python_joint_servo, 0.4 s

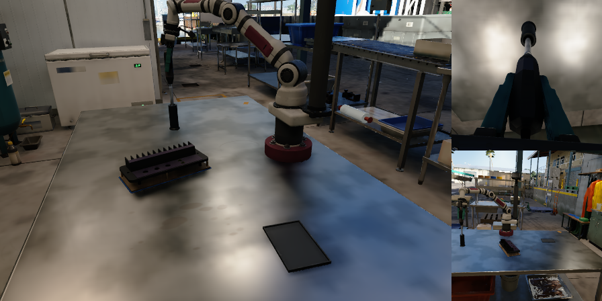R joints 52 46 44 -23 97 -67, 365 -420 272, 20 -5 -98, 26 96 0, 33. Camera 518 965 480, -25 -88 -40, -96 29 -2
arm.servo_j([0.909, 0.798, 0.765, -0.393, 1.694, -1.168])
arm.gripper.move(0.033)

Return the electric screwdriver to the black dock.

arm.servo_j([0.907, 0.783, 0.912, -0.321, 1.525, -1.113])
arm.gripper.move(0.000)
